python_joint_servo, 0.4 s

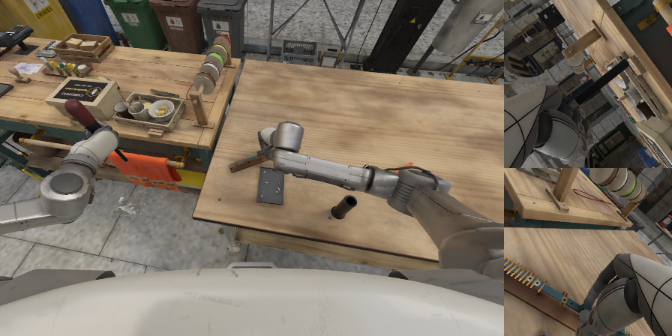R joints 38 33 -66 106 16 -67 59, 597 -50 35, 0 0 -100, 94 35 0, 0, tips 18 39 123, 19 61 124, 7 48 70, -11 46 62. L joints 9 87 -57 128 -48 -63 34, 519 455 254, 71 70 -8, -70 71 10, 0, tips 24 -69 112, 22 -45 68, 5 -43 69, -11 -41 63. Torso joints 759. Base. Head 0 58. Camera 123 2 682, 53 0 -85, 0 -100 0
right.servo_j([0.662, 0.575, -1.153, 1.842, 0.281, -1.169, 1.032])
right.gripper.move(0.000)
right.move_thumb(0.018, 0.039, 0.123)
right.move_index(0.019, 0.061, 0.124)
right.move_middle(0.007, 0.048, 0.070)
right.move_ring(-0.011, 0.046, 0.062)
left.servo_j([0.153, 1.526, -0.998, 2.237, -0.836, -1.104, 0.586])
left.gripper.move(0.000)
left.move_thumb(0.024, -0.069, 0.112)
left.move_index(0.022, -0.045, 0.068)
left.move_middle(0.005, -0.043, 0.069)
left.move_ring(-0.011, -0.041, 0.063)
torso.move(0.759)
base.move(0.000, 0.000, 0.000)
head.move(0.000, 1.013)

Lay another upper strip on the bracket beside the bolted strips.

right.servo_j([0.661, 0.575, -1.153, 1.841, 0.281, -1.167, 1.032])
right.gripper.move(0.008)
right.move_thumb(0.017, 0.033, 0.123)
right.move_index(0.018, 0.067, 0.124)
right.move_middle(0.007, 0.047, 0.076)
right.move_ring(-0.011, 0.044, 0.067)
left.servo_j([0.153, 1.529, -0.997, 2.241, -0.830, -1.102, 0.588])
left.move_thumb(0.024, -0.071, 0.111)
left.move_index(0.021, -0.044, 0.068)
left.move_middle(0.006, -0.047, 0.067)
left.move_ring(-0.011, -0.042, 0.062)
